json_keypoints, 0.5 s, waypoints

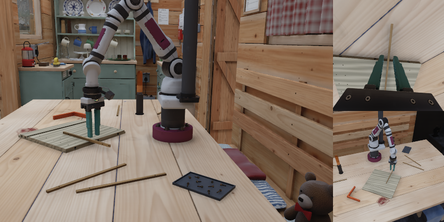R 314 106 813, 0 0 -100, 67 75 0, 24. Camera 188 1221 1149, -13 -97 -22, -99 12 2
{"arm": {"points": [314.1, 106.0, 932.5, 299.3, 89.1, 812.6, 328.7, 122.1, 812.5]}}

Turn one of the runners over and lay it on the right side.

{"arm": {"points": [314.9, 106.2, 909.5, 301.5, 90.8, 789.5, 328.2, 120.7, 789.4]}}
